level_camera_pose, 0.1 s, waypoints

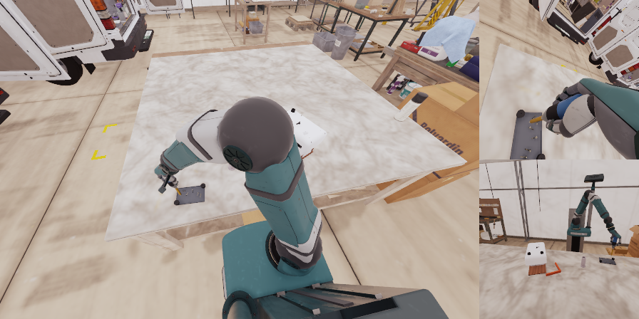R -291 610 333, 9 100 0, -88 8 48, 28, tips 16 26 124, 24 69 125, 7 69 124. Base. Camera 801, 0 80 59, 100 0 0
R427652333509600500412508548028t500500500i500500500m500500500 B500500500

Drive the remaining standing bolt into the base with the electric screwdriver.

R440646345509600499420508559013t503529490i498487497m500488495 B500500499
